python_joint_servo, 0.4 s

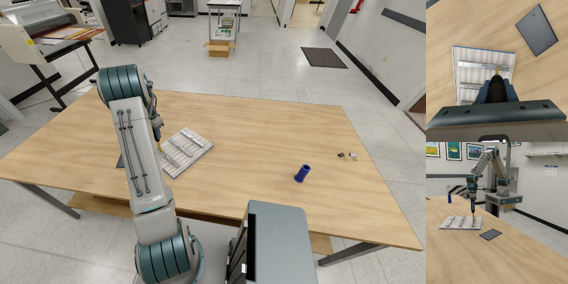R joints 61 42 0 88 1 51 48, 338 -502 162, 0 1 -100, 94 -34 0, 29. Torso joints 532. Base. Head -80 47. Camera -63 71 784, 12 -67 -73, -98 -17 0
arm.servo_j([1.065, 0.734, -0.005, 1.529, 0.012, 0.883, 0.845])
arm.gripper.move(0.029)
torso.move(0.532)
base.move(0.000, 0.000, 0.000)
head.move(-1.396, 0.816)

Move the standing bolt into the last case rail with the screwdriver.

arm.servo_j([1.065, 0.726, -0.005, 1.535, 0.012, 0.878, 0.846])
arm.gripper.move(0.019)
